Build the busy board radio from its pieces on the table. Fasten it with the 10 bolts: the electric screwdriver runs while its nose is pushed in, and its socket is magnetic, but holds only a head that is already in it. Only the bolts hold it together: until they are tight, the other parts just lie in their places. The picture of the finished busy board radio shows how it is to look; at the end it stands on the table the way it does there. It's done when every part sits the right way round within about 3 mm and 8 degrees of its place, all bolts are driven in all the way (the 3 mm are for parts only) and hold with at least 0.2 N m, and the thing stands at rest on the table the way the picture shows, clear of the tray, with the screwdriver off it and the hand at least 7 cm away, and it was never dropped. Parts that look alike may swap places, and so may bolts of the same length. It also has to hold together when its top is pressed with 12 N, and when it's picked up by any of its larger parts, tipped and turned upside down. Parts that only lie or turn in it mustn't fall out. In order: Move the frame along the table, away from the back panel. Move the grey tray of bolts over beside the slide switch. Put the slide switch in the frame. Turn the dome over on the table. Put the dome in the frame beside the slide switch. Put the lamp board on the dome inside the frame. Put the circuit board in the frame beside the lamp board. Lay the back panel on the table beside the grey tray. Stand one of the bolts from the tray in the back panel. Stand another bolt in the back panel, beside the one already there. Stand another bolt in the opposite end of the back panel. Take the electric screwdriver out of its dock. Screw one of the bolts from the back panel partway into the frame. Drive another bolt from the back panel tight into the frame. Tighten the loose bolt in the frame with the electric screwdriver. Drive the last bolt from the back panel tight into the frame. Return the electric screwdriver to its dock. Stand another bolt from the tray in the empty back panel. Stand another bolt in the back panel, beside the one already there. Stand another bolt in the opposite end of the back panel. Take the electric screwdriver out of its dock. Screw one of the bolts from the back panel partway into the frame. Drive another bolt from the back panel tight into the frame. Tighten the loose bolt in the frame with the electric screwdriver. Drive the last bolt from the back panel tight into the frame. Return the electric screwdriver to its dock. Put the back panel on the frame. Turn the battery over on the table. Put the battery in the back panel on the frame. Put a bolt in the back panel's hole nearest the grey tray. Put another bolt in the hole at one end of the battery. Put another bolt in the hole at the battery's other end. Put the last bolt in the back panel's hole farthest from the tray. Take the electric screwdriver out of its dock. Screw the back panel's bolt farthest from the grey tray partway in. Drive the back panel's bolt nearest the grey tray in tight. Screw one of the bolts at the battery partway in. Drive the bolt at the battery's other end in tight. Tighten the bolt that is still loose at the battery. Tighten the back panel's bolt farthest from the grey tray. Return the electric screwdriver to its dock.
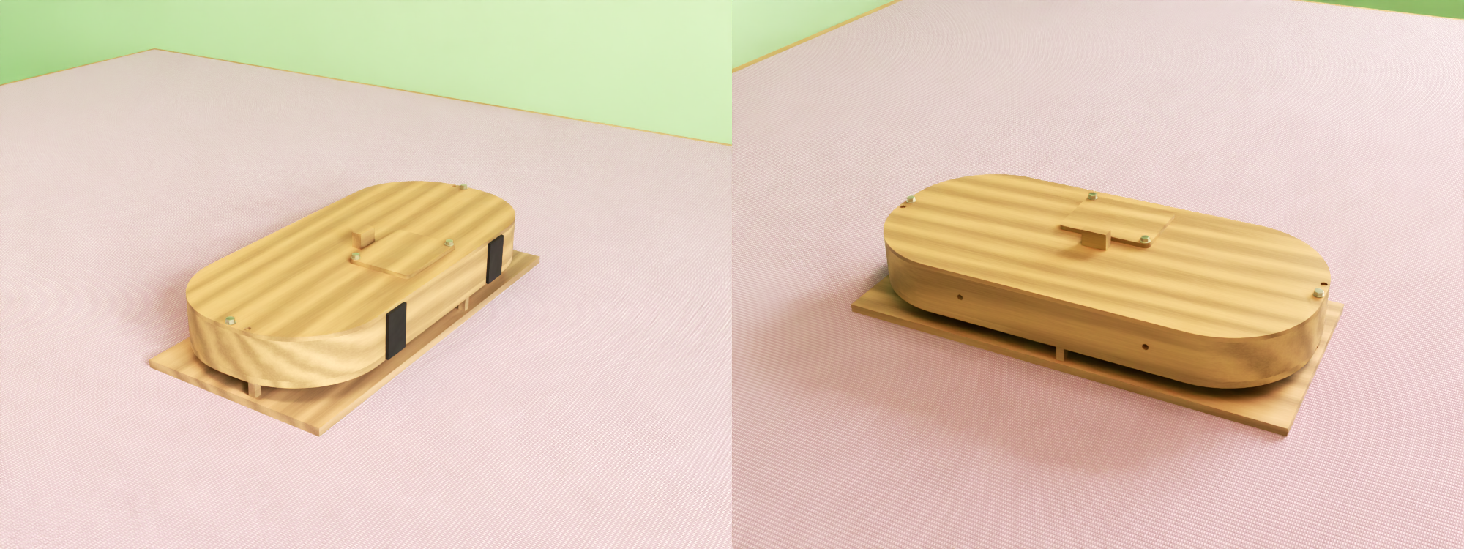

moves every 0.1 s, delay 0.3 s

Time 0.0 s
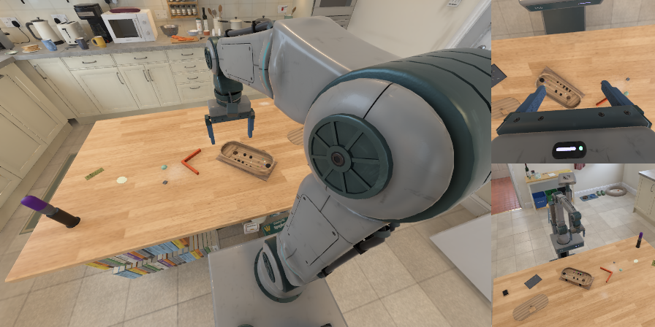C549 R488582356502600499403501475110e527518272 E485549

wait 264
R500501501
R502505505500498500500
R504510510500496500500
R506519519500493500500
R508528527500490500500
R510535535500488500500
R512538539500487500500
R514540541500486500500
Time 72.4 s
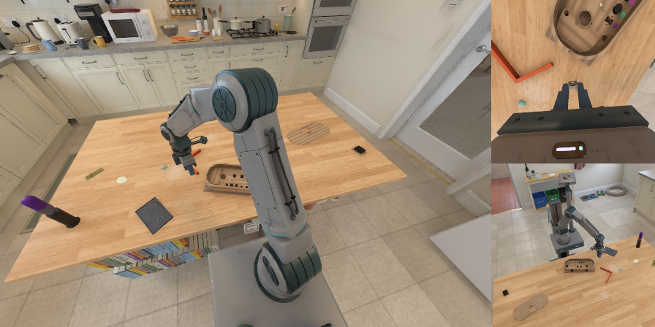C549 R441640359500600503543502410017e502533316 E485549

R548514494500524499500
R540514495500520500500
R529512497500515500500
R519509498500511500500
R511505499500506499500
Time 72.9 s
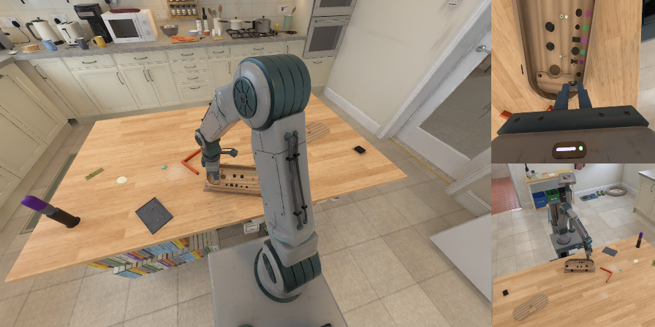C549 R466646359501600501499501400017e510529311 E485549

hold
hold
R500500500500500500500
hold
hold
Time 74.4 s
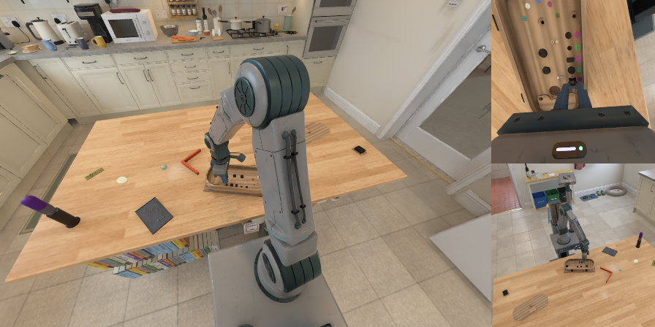C549 R472651359507600496488497401017e509530314 E485549

hold
R500500500
hold
hold
hold
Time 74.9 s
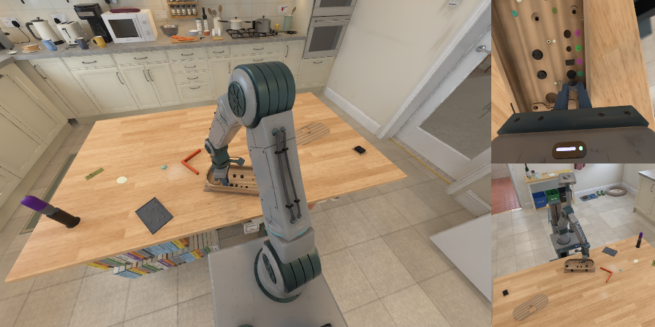C549 R472657359510599494488495401017e506534319 E485549

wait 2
R500501500500500499500
R500502500
R499503500500499499500
R500503500
R500502501
R500501502
hold
R501500502
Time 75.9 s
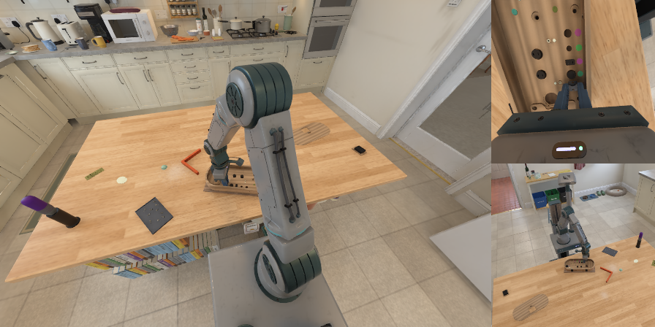C549 R472658359511599494489495401017e505534319 E485549

R501500501501500500500
R501500501505500499500
R500500501506500499500
R499500500
R499500500501500500500
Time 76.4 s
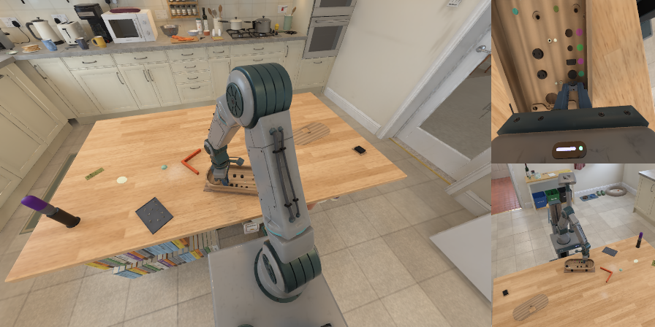C549 R472658360511599494489495401017e506534320 E485549

R499500500
R499500500501500501500
R499500500501500504500
R500500500501500506500
R500501500501500507500
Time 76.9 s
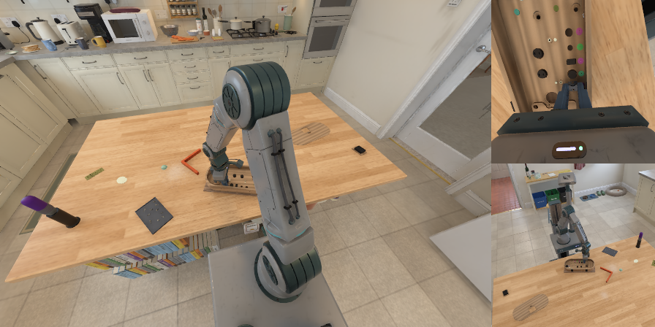C549 R472659360512599499489500401017e504533318 E485549

R500501500500500505500
R500501500500500503500
hold
R500500500
R500500500500500500515
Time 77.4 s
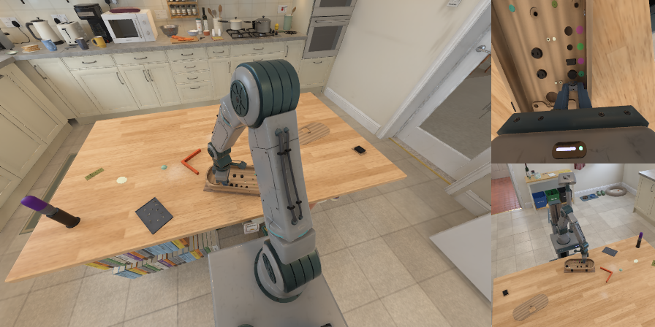C549 R472658360503600500488501401017e508532318 E485549

R500500500500500500507
hold
hold
hold
hold
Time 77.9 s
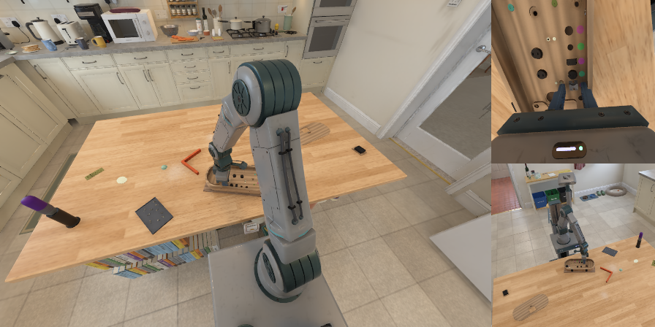C549 R472658360502600501488501401024e508532318 E485549

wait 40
R500498500
R500492500
R500484501
R502471504500502500500
R505462511500504500500
R510460524500508500500
R514463535500512500500
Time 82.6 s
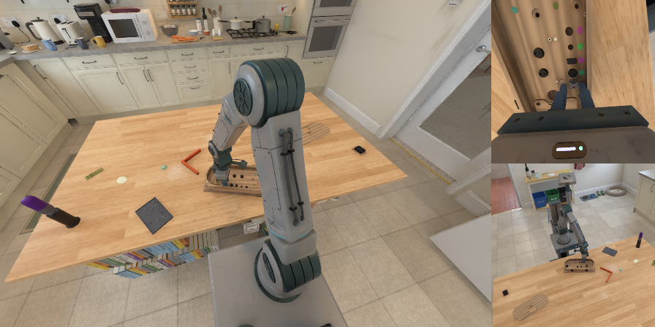C549 R472655360502600501489501401024e510531316 E485549

R516465542500515500500
R517465544500516500540
R518466544500516500540
R518467544500515500540
R518467543500515500540
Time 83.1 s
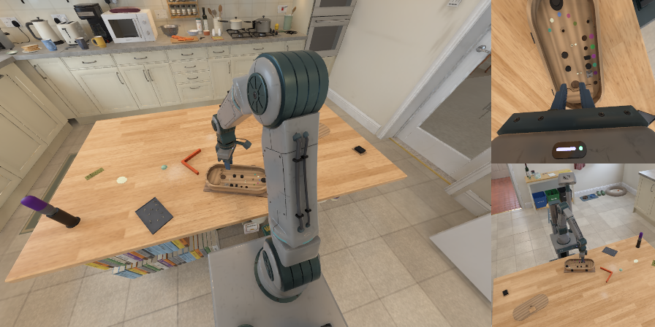C549 R479634376502600500470501405024e516528312 E485549

R516466543500515500535
R516467543500515500500
R516468544501515500500
R515469543501515500500
R515471540500514499500
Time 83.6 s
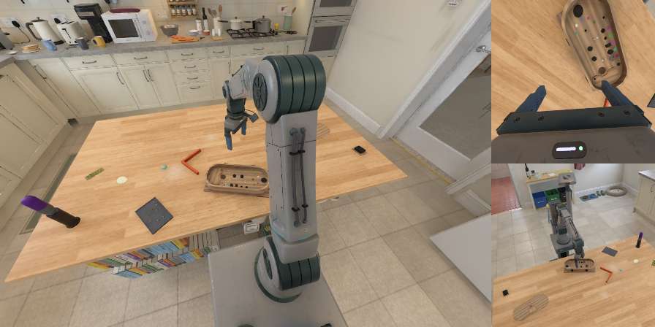C549 R487619397502600499447501415110e517531318 E485549

R512475534500512499500
R510481527501510500500
R507487518501507500500
R505492510500504500500
R502497505
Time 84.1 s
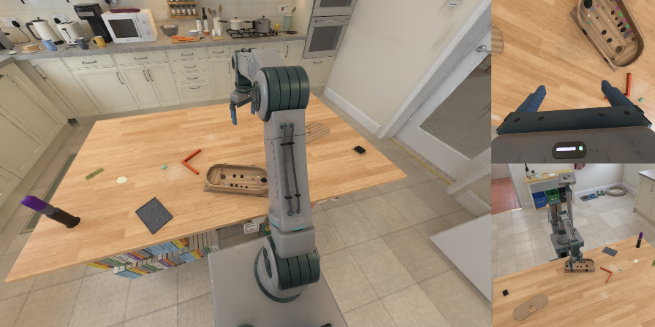C549 R496602420503600499426501432110e517541332 E485549

hold
hold
hold
hold
hold
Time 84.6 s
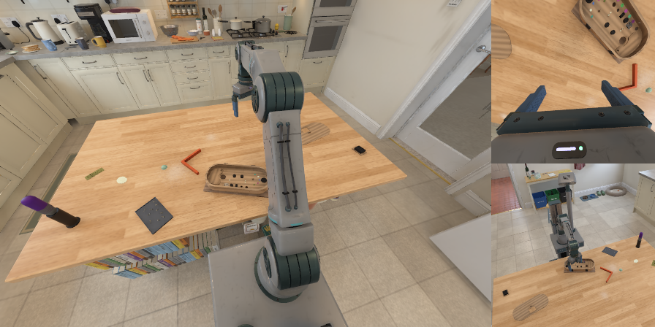C549 R498599424502600499423501436110e517543334 E485549

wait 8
R498500499 B498500506
R491500498500498500500 B494500518
R478499495500496500500 B488500535
R466499492500494500500 B483499551
R461499489500493500500 B479499563
R463499489501494500500 B476498571
R471499491501495500500 B474498575
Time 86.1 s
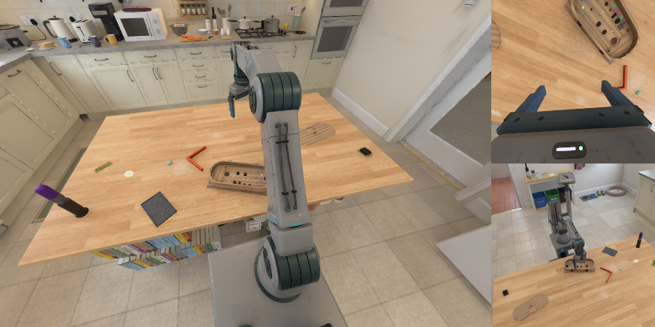C549 R490599423502600499426501433110e514543334 E485549

R480500493500496500500 B473498577
R489500496 B474498574
R499500500 B476498570
R507500503500501500500 B479499561
R516501506500503500500 B482499549
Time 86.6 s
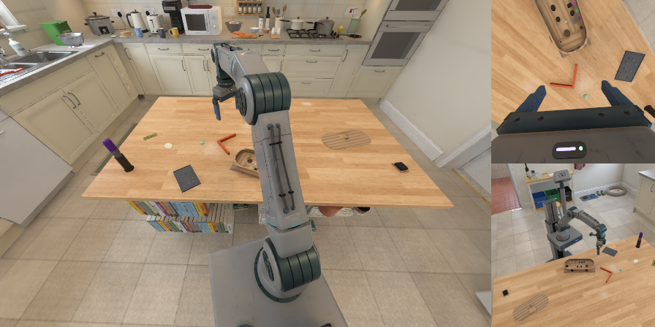C549 R477599419503600500432501427110e511542334 E485549

R526500508500505500500 B487499535
R533500509500506500500 B493500521
R536500510500506500500 B498500508
R533501509500505501500 B500500507
R519500504500503501500 B500500516
